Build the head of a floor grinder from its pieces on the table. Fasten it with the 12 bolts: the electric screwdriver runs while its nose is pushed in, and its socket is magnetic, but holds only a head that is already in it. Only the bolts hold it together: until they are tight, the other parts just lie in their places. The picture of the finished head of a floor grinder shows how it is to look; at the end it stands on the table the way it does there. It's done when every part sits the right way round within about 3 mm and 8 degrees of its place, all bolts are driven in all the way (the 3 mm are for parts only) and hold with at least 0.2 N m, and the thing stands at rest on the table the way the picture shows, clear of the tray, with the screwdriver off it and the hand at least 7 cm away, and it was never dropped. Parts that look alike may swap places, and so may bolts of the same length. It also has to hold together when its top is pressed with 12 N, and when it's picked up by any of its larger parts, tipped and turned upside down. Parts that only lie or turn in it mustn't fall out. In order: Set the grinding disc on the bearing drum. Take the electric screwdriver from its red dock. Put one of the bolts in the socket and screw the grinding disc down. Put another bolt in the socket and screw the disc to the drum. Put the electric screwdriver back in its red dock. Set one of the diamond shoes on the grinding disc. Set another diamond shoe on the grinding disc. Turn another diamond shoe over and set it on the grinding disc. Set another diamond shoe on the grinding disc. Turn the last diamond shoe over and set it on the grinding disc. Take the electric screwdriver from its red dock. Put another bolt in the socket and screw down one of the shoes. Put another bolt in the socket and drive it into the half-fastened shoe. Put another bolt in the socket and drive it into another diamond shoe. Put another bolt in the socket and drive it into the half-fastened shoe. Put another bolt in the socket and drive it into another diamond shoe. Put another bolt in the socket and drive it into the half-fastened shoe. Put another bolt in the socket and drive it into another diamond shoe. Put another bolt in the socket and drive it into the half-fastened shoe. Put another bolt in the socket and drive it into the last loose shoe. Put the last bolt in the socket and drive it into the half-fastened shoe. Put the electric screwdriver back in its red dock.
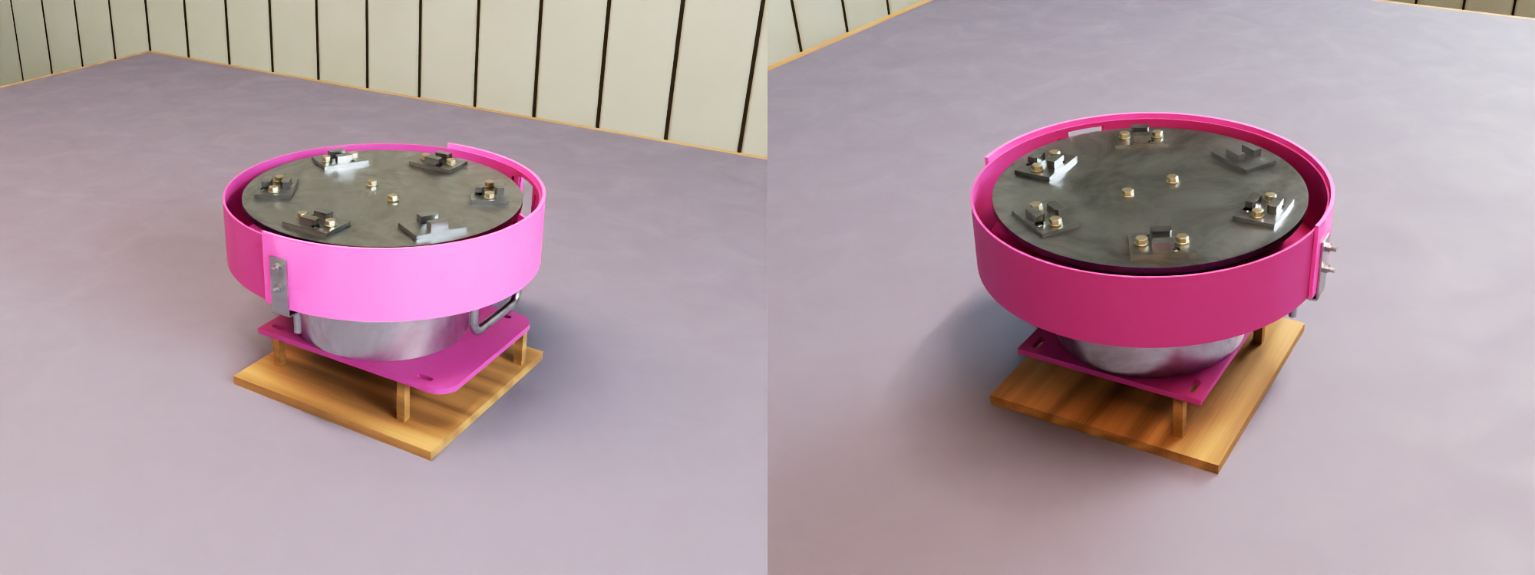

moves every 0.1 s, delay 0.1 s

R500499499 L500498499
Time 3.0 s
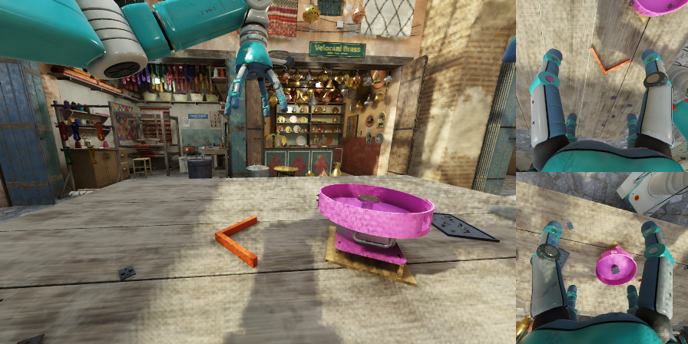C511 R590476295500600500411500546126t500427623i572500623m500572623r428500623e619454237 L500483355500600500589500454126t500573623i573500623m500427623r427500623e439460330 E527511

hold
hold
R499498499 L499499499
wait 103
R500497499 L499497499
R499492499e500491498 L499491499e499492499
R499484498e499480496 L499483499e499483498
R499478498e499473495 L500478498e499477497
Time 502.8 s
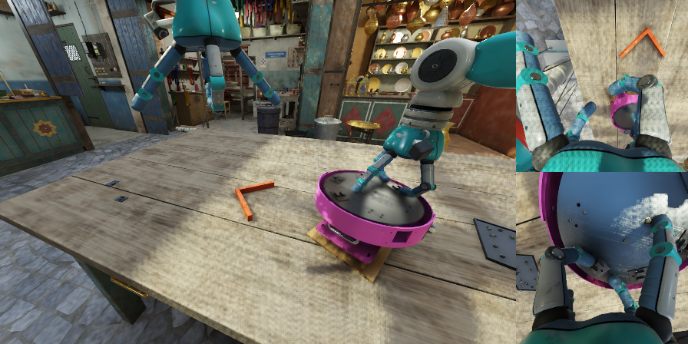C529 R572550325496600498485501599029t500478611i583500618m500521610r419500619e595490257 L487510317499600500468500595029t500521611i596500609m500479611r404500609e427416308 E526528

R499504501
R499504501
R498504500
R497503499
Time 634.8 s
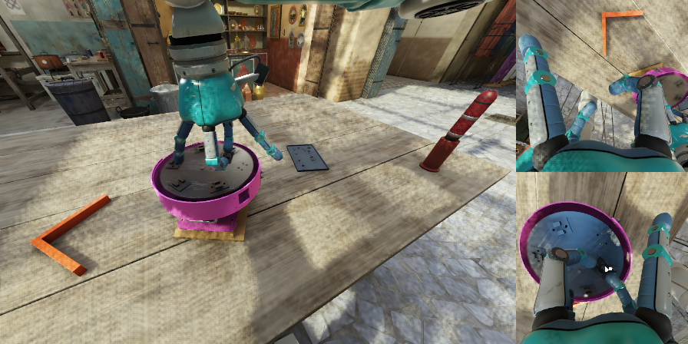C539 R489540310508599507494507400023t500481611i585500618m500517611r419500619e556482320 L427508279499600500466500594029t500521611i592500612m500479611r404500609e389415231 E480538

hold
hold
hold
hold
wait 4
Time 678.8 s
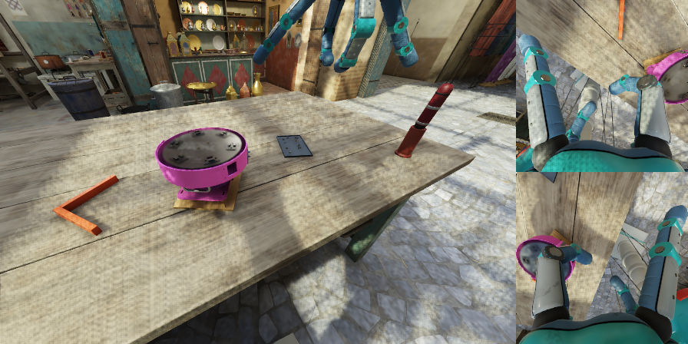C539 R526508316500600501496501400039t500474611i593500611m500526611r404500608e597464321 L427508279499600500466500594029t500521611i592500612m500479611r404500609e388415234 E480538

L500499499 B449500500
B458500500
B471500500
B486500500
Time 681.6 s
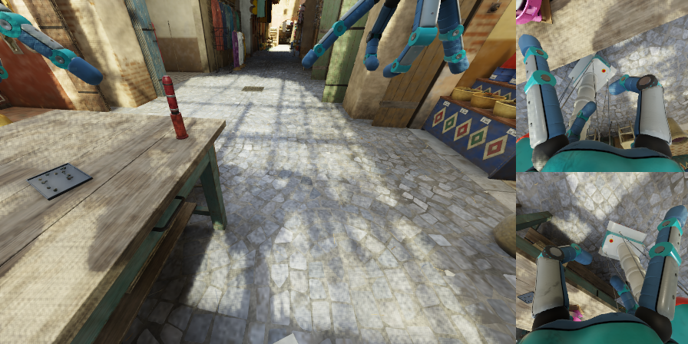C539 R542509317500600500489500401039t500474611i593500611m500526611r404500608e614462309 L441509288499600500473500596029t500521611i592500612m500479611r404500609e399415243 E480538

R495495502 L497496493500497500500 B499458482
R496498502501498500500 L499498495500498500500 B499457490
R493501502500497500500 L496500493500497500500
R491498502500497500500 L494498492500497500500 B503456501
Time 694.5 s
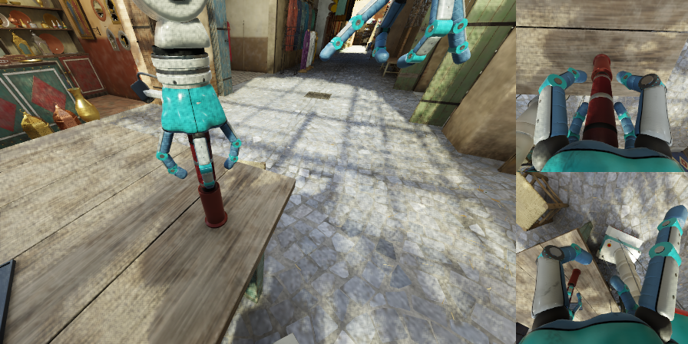C539 R550508324500600501495501400039t500474611i593500611m500526611r404500608e620460304 L481542308499600501466499594055t500533623i535500623m500465623r465500623e437442273 E480538

Lt500494500i495500500m500505500r506500500
Lt500494500i495500500m500505500r506500500
Lt500494500i495500500m500505500r506500500
Lt500494500i495500500m500505500r506500500
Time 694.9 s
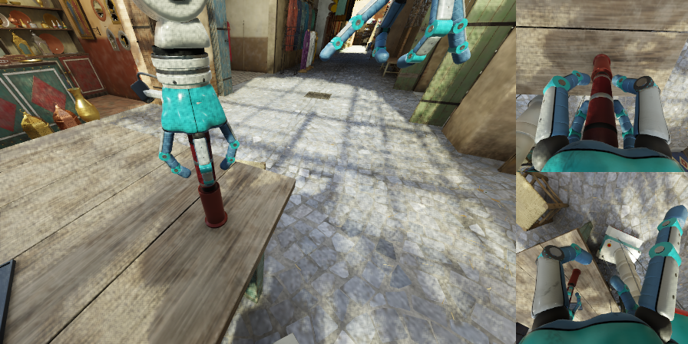C539 R550508324500600501495501400039t500474611i593500611m500526611r404500608e620460304 L481542308499600501466499594044t500527623i530500623m500470623r471500623e437442273 E480538

Lt500494500i495500500m500505500r506500500
Lt500494500i495500500m500505500r506500500
Lt500494500i495500500m500505500r506500500
Lt500499500i495500500m500505500r506500500
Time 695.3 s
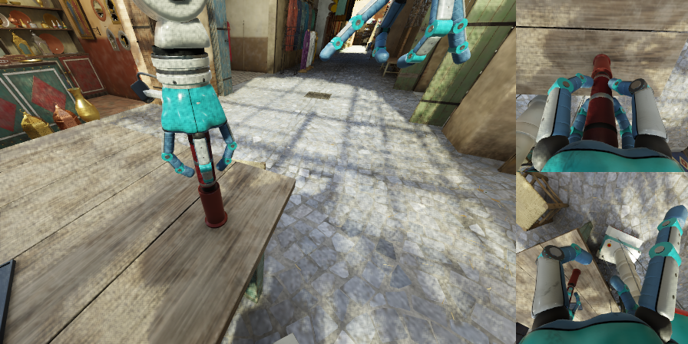C539 R550508324500600501495501400039t500474611i593500611m500526611r404500608e620460304 L481542308499600501466499594033t500521624i525500623m500475623r478500624e437442273 E480538

Lt500500499i495500500m500505500r506500499
Li495500500m500505500r506500500
Li500500499m500505499r501500499
Lt500497499i495500498r505500498
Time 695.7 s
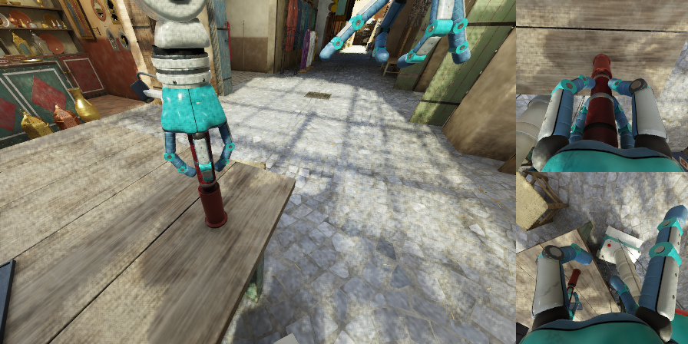C539 R550508324500600501495501400039t500474611i593500611m500526611r404500608e620460304 L481542308499600501466499594028t500521623i522500624m500480624r481500624e437442273 E480538

Lt500486494i480500490m500518491r520500489
Lt500477488i468500481m500530481r532500479
Lt500474484i463500474m500535474r537500472
Lm500534475
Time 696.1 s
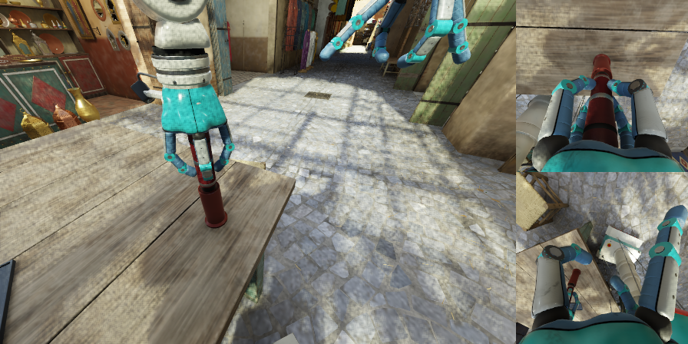C539 R550508324500600501495501400039t500474611i593500611m500526611r404500608e620460304 L481542308499600501466499594024t500519623i521500623m500482623r483500623e437442273 E480538

Lr535500473
hold
hold
hold
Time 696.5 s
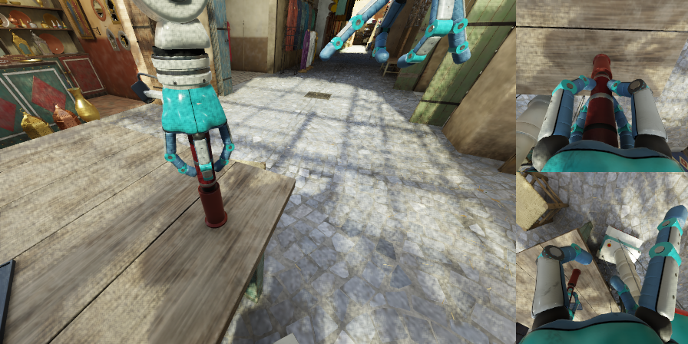C539 R550508324500600501495501400039t500474611i593500611m500526611r404500608e620460304 L481542308499600501466499594023t500519623i520500623m500482623r484500623e437442273 E480538

hold
hold
hold
hold
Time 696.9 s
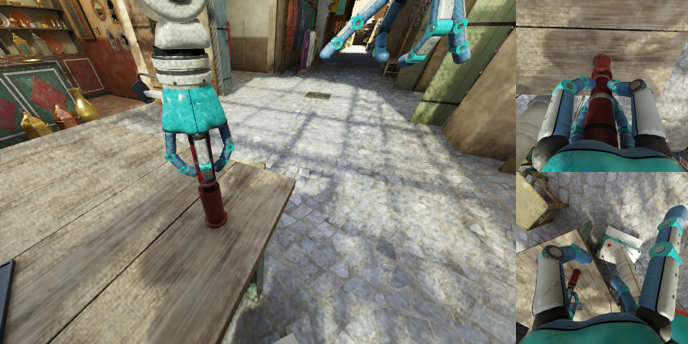C539 R550508324500600501495501400039t500474611i593500611m500526611r404500608e620460304 L481542308499600501466499594023t500519623i520500623m500482623r484500623e437442273 E480538

hold
hold
hold
hold
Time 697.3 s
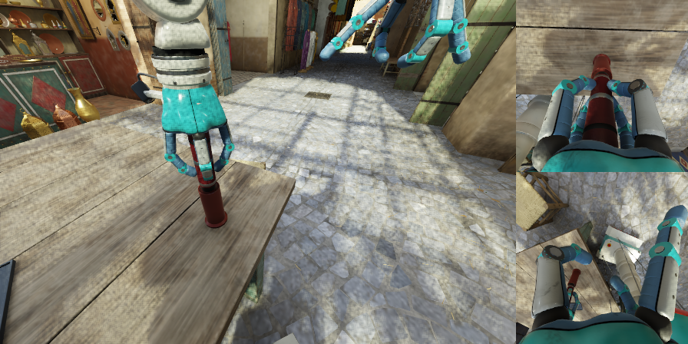C539 R550508324500600501495501400039t500474611i593500611m500526611r404500608e620460304 L481542308499600501466499594023t500519623i520500623m500482623r484500623e437442273 E480538

hold
hold
hold
hold
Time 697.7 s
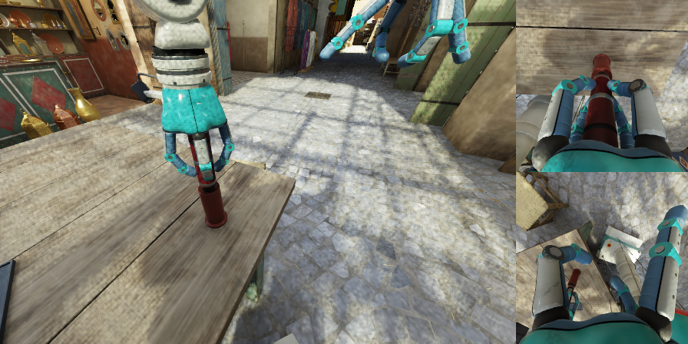C539 R550508324500600501495501400039t500474611i593500611m500526611r404500608e620460304 L481542308499600501466499594023t500519623i520500623m500482623r484500623e437442273 E480538

Lr535501473
Lr535501473
Lr535501473
Lr535501473
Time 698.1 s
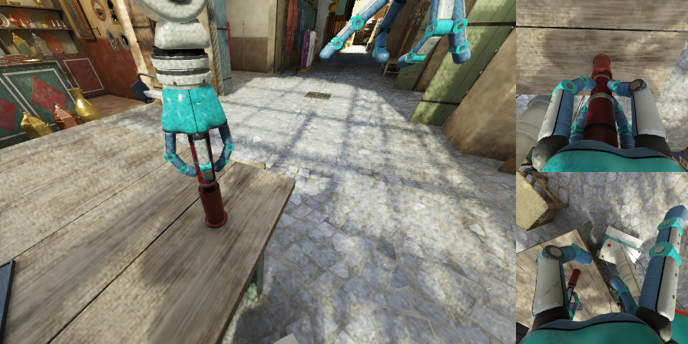C539 R550508324500600501495501400039t500474611i593500611m500526611r404500608e620460304 L481542308499600501466499594023t500519623i520500623m500482623r484500623e437442273 E480538

Lr535501473
Lm501533475r535501473
Li464501474m501533475r535501473
Li464501474m501533475r535501473
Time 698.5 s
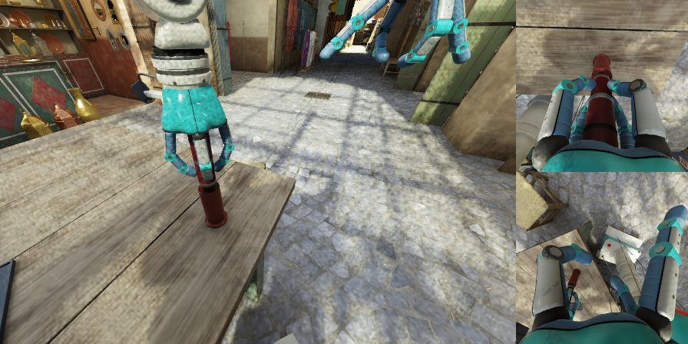C539 R550508324500600501495501400039t500474611i593500611m500526611r404500608e620460304 L481542308499600501466499594023t500519623i520500623m500482623r484500623e437442273 E480538

Li464501474m501533475r535501473
Li464501474m501533475r535501473
Li464501474m501533475r535501473
Li464501474m501533475r535501473
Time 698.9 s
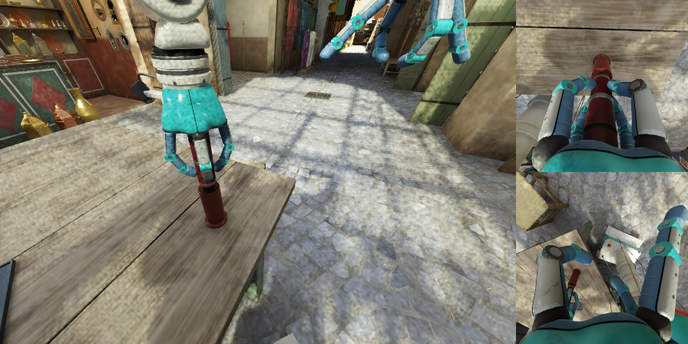C539 R550508324500600501495501400039t500474611i593500611m500526611r404500608e620460304 L481542308499600501466499594023t500519623i520500623m500482623r484500623e437442273 E480538

Li464501474m501533475r535501473
Li464501474m501533475r535501473
L500497499i464501474m501533475r535501473
L500492499i464501474m501533475r535501473
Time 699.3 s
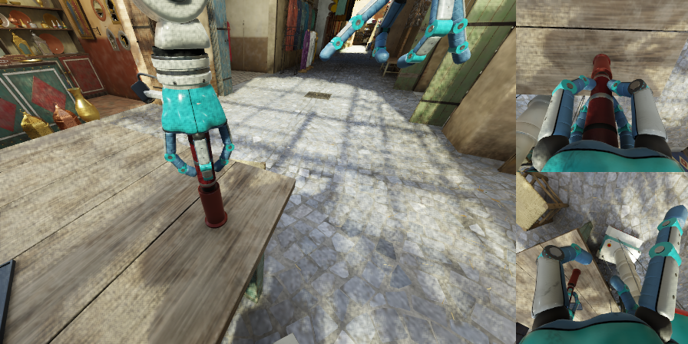C539 R550508324500600501495501400039t500474611i593500611m500526611r404500608e620460304 L481542308499600501466499594023t500519623i520500623m500482623r484500623e437442273 E480538

L500485499i464501474m501533475r535501473
L501475499i464501474m501533475r535501473
L501465499i464501474m501533475r535501473
L501457500i464501474m501533475r535501473
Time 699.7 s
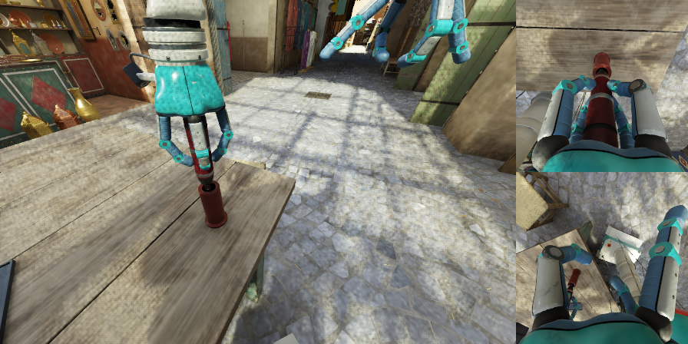C539 R550508324500600501495501400039t500474611i593500611m500526611r404500608e620460304 L481535308498600501466499594023t500519623i520500623m500482623r484500623e436439271 E480538

L500452500i464501474m501533475r535501473
L500451498i464501474m501533475r535501473
L497451496i464501474m501533475r535501473
L488456491i464501474m501533475r535501473
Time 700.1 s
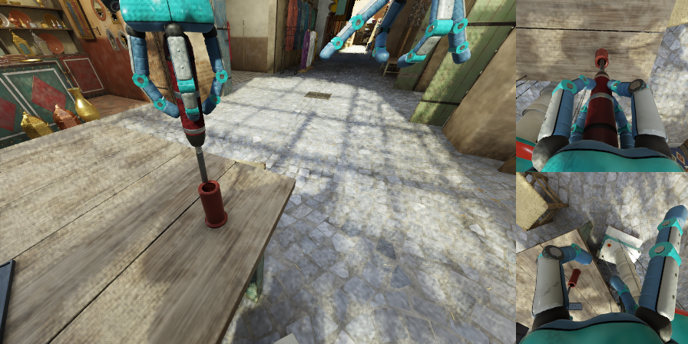C539 R550508324500600501495501400039t500474611i593500611m500526611r404500608e620460304 L481515307499600501466499594023t500519623i520500623m500482623r484500623e433428266 E480538

L478462485i464501474m501533475r535501473
L467467481i464501474m501533475r535501473
L459471479i464501474m501533475r535501473
L456473478499500500500i464501475m501533476r535501473
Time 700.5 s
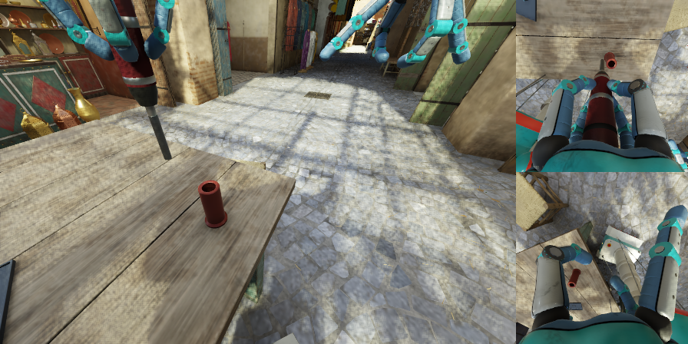C539 R550508324500600500495500400039t500474611i593500611m500526611r404500608e620460304 L469500301499600501466498594023t500519623i520500623m500483622r484500623e422417258 E480538

L457474477i464501475m501533476r535501473
L456474477i464502475m501533476r535501473e464488464
L456473477i464502475m501533476r535502473
L455471478499500499500i464502475m501533476r535502473
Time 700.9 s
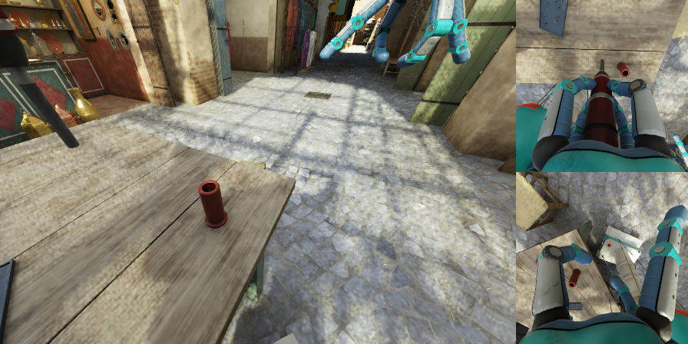C539 R550508324500600500495500400039t500474611i593500611m500526611r404500608e620460304 L449489291499600501466499594023t500519623i520500623m500483622r484500623e405411243 E480538

L456472479i464502475m501533476r534502473
L460475480i464502475m501533476r534502473
L466478482i464502475m502533476r534502473e481500468
L476483487i464502475m502532476r534502474
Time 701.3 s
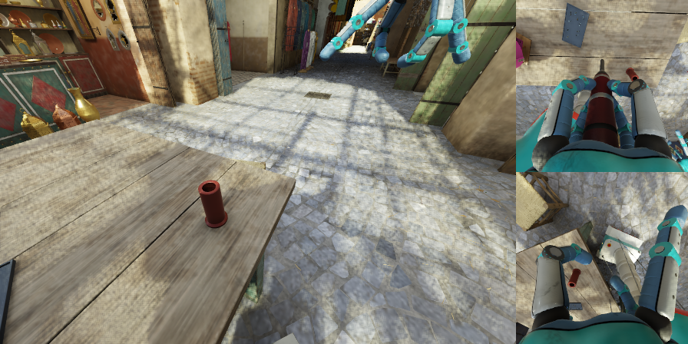C539 R550508324500600501495501400039t500474611i593500611m500526611r404500608e620460304 L431479283500600500466500594023t500519623i520500623m500483622r484500623e390411226 E480538

L485489492i464502475m502532476r534502474
L493494497i464502475m502532476r534502474
Li464502475m502532476r534502474
Li464502475m502532476r534502474
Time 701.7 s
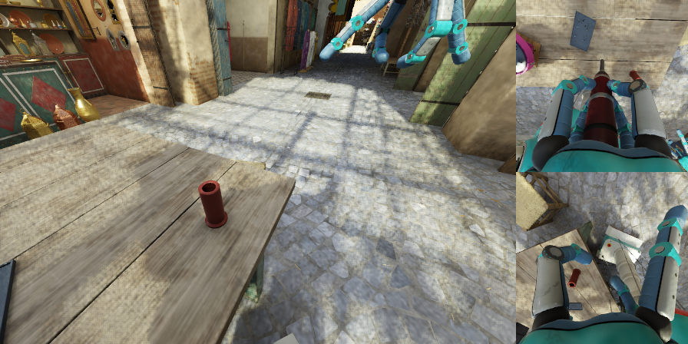C539 R550508324500600501495501400039t500474611i593500611m500526611r404500608e620460304 L425476280500600500466500594023t500519623i520500623m500483622r484500623e386412219 E480538

Li464502475m502532476r534502474
Li464502475m502532476r534502474
Li464502475m502532476r534502474
Li464502475m502532476r534502474
Li464502475m502532476r534502474 B499500500
Li464502475m502532476r534502474 B492500500
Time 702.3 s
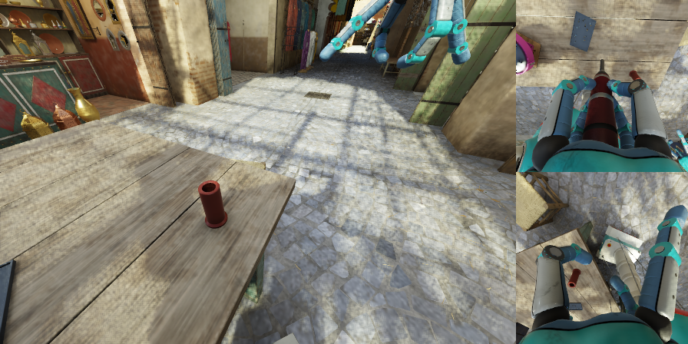C539 R550508324500600501495501400039t500474611i593500611m500526611r404500608e620460304 L425476280500600500466500594023t500519623i520500623m500483622r484500623e386411219 E480538

Li464502475m502532476r534502474 B483500500
Li464502475m502532476r534502474 B482500500
Li464502475m502532476r534502474
R498500502 L498499501i464502475m502532476r534502474 B497500504
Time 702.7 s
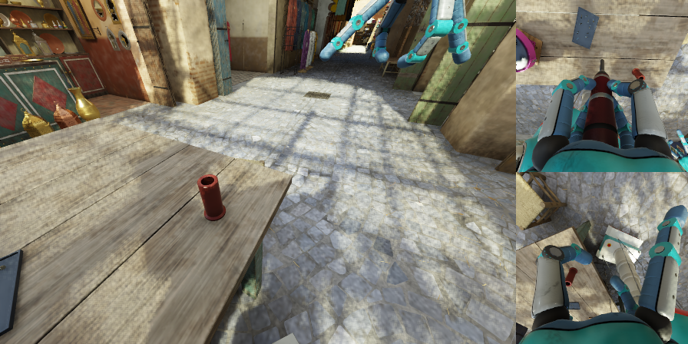C538 R550508324500600501495501400039t500474611i593500611m500526611r404500608e620460305 L425475280500600500466500594023t500519623i520500623m500483622r484500623e386412220 E480538

R494502507499499500500 L495500502499499500500i464502475m502532476r534502474 B499500512
R491499503500497500500 L495498492500498500500t500475484i464502475m502532476r534502474 B500500523
R487496500501496500500 L494495484501496500500i464502475m502532476r534502474 B500501531
R485498502500497500500 L491497486500496500500i464502474m502532476r534502473 B500502537
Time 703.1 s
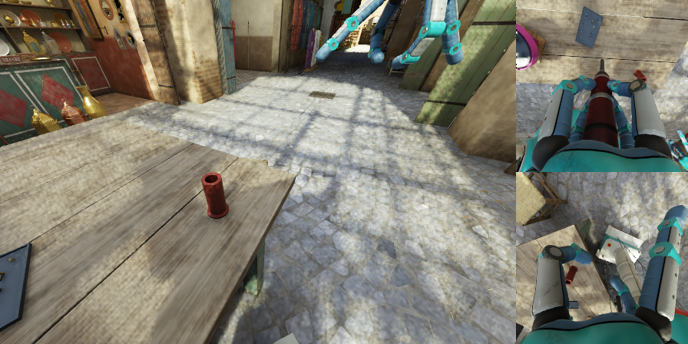C539 R548508325500600500498500400039t500474611i593500611m500526611r404500608e618461305 L424475278500600499465501594023t500519623i520500623m500483622r484500623e385412217 E480538

R484500505500497500500 L489499490500497500500i464502474m502532476r534502474 B500503546
R483499505500496500500 L490498490500496500500i464502474m502532476r534502474 B500503555
R484498502500496500500 L491497487500496500500i464503475m502532477r534502474 B500505560
R486498500500497500500 L492497488500497500500i464503474m502532476r534503473 B500507563
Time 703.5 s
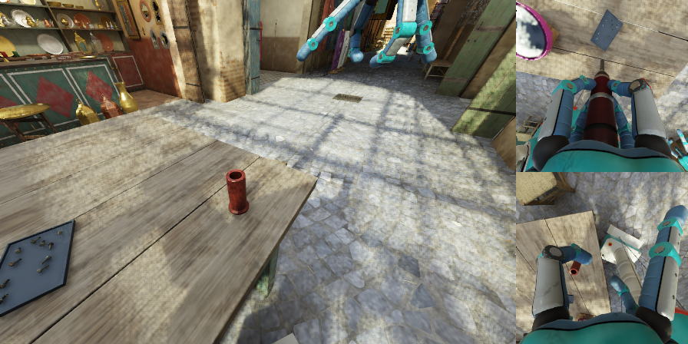C539 R541508327500600500503500400039t500474611i593500611m500526611r404500608e612463311 L419475273500600500459500591023t500519623i520500623m500483622r484500623e382414211 E480538

R488498501500498500500 L492498491500498500500i464503474m502532476r534503474 B500509567
R488499501500498500500 L492498492500498501500i464503474m502532476r534503474 B500511572
R488499500501498500500 L492498492i464503474m502532476r534503474 B500513574
R491498498 L494498493500499500500i464503474m502532476r534503474 B499516573
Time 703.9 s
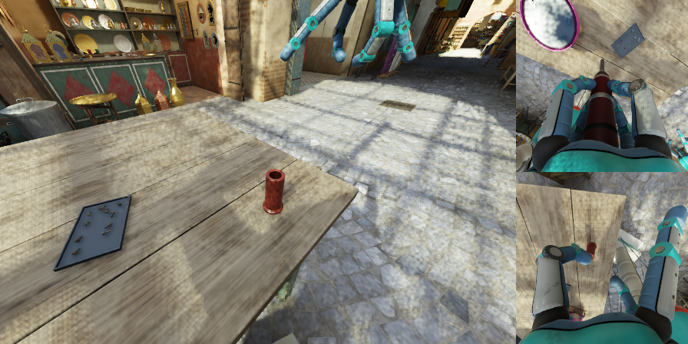C539 R535508327500600500507500400039t500474611i593500611m500526611r404500608e606464314 L415475269500600500455500590023t500519623i520500623m500483622r484500623e379416206 E480538

R493498497 L494498495i464503474m502532476r534503474 B498519571
R495499497 L495497497i463503474m502532477r534503474 B497522573
R494499497 L494497496i463503474m502532477r534503474 B498524575
R493498497 L494498496i463503474m502532477r534503474 B498527574
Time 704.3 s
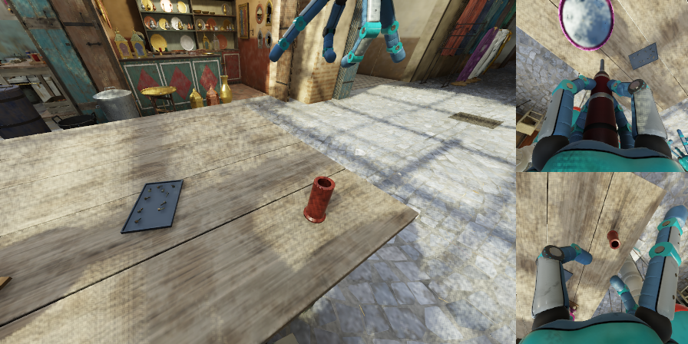C539 R531508326500600501508501400039t500474611i593500611m500526611r404500608e599465320 L412475267500600500455500589023t500519623i520500623m500483622r484500623e378418198 E480538

R494498497 L495498498i463503474m502532477r534503474 B498530567
R501499496500501500500 L497498503500501500500i463503474m502532477r534503474 B497533560
R505499495500502500500 L500497504500502500500i463503474m502531477r534503474 B497536560
R502498496 L499497502i463503474m503531477r534503474 B497538558
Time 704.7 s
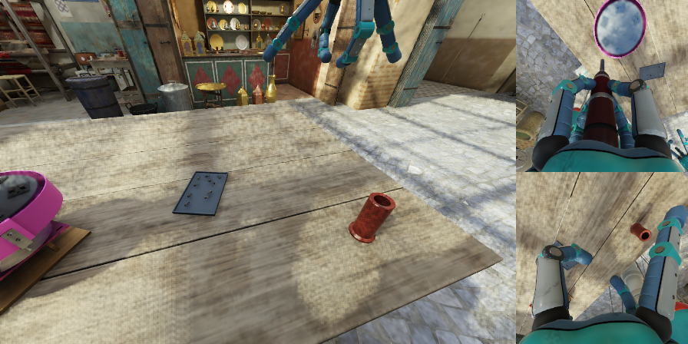C539 R530508325500600501507501400039t500474611i593500611m500526611r404500608e602465316 L410476267500600500455500589023t500519623i520500623m500483622r484500623e377418202 E480538

R498498497500501500500 L496498501500501500500i464503474m503531477r534503474 B498540556
R498498497 L497498499i463503474m503531477r534503474 B500541559
R498499497 L498497498i463503474m503531477r534503474 B502543551
R504499496500502500500 L500498505500502500500i464503474m503531477r534503474 B503545536
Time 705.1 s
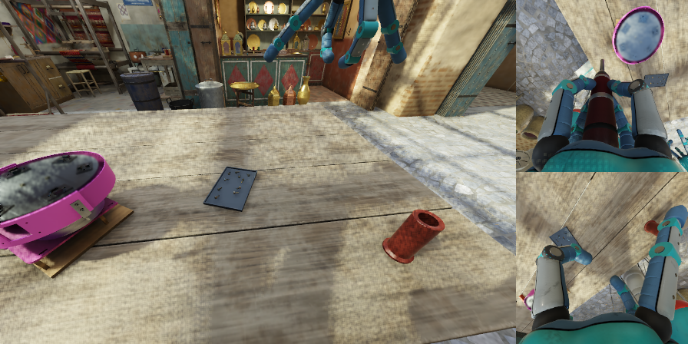C539 R530508324500600501506501400039t500474611i593500611m500526611r404500608e601465317 L409475267500600500457500590023t500519623i520500623m500483622r484500623e377419203 E480538

R513499495500504500500 L505498511500504500500i464503474m503531477r533503474 B504547528
R515499494500505500500 L508497512500504501500i463503474m503531477r533503474 B505548519
R514499494500505500500 L507498514500505500500i463503474m503531478r533503475 B506549503
R518498494500505500500 L509498517500506500500i464503474m503531477r533503474e509492517
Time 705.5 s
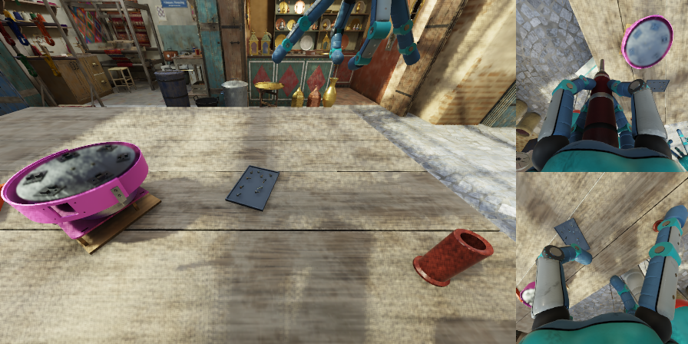C539 R534508322500600501501501400039t500474611i593500611m500526611r404500608e605464315 L411475271499600500461500592023t500519623i521500623m500483622r484500623e378418206 E480538

R517498493500504500500 L510496512500504500500i464503475m503531478r533503475
R511498494 L507496505501502500500i464503474m503531478r533503475
R501498498 L500498498501500500500i463503474m503531478r533503475
R495498500 L496499495i463503474m503531478r533503475
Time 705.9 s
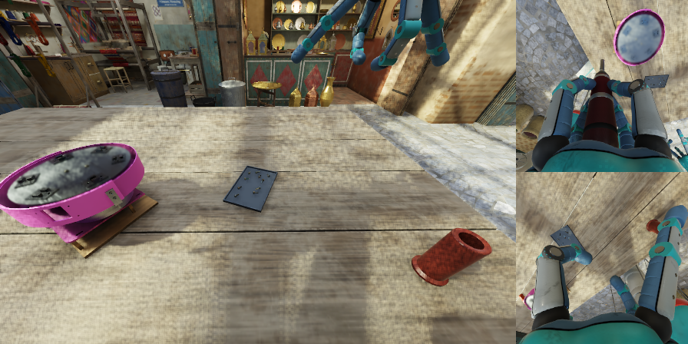C539 R540508319500600501495501400039t500474611i593500611m500526611r404500608e611463311 L414475276500600500467500594023t500519623i521500623m500483622r484500623e381415212 E480538

R496499501500499500500 L498498497500499500500i464503474m503531478r533503475
R499498501 L500497498i464503474m503531477r533503475
Li464503474m503531478r533503475
Li463503474m503531478r533503475
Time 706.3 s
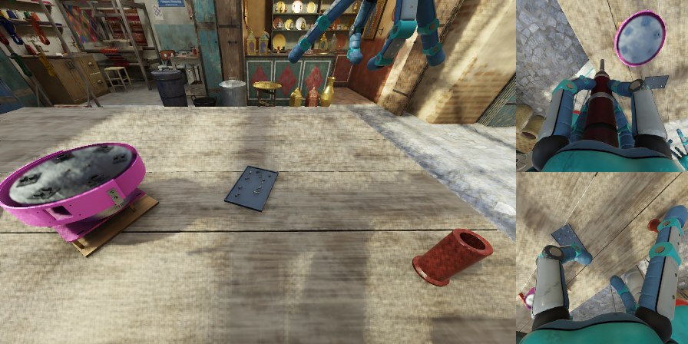C539 R538508320500600501496501400039t500474611i593500611m500526611r404500608e610463311 L413475275500600500466500594023t500519623i521500623m500483622r484500623e380416210 E480538

R501499498 L501498500i463503474m503531478r533503475
R501499500 L501498500i464503474m503531478r533503475 B500500500
L500498499i464503474m503531478r533503475
Li463503474m503531478r533504475
